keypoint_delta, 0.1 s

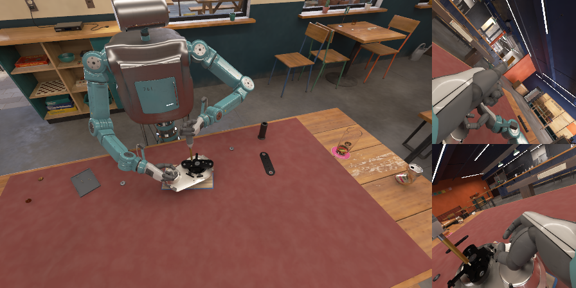R -176 747 565, 82 39 42, 46 -2 -89, 4, tips 18 33 107, 18 61 108, 7 43 74. L -174 557 640, -98 -6 -21, -21 1 98, 0, tips 65 -95 79, 21 -36 70, 5 -34 67. Base. Camera 850, 0 71 70, 100 -1 0

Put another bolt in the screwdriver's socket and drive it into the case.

R500500500501500497497500505t500500501i500499500m500500500 L499499500500502500500502500t499499500i500497495m500497494
